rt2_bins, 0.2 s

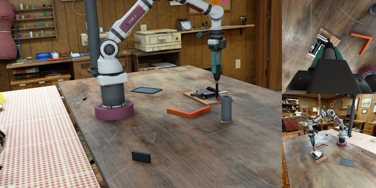R 465 -76 154, -1 1 -100, -88 -48 0, 33. Camera -315 -1402 450, 29 92 -25, 95 -32 -7

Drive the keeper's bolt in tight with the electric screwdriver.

0 128 128 130 128 128 128 182
